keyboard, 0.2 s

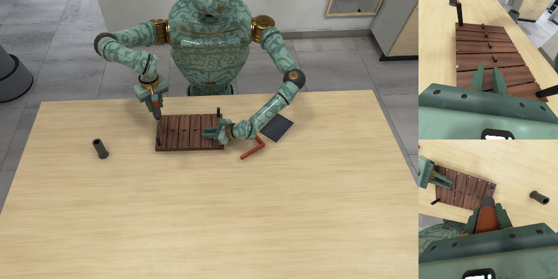R -218 899 791, 0 100 0, -85 0 -52, 34. L -31 1141 841, -84 47 28, 32 0 95, 20. Base. Camera 1190, -1 82 58, 100 1 0

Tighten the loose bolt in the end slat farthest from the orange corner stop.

R> d3 f18 s5 x34
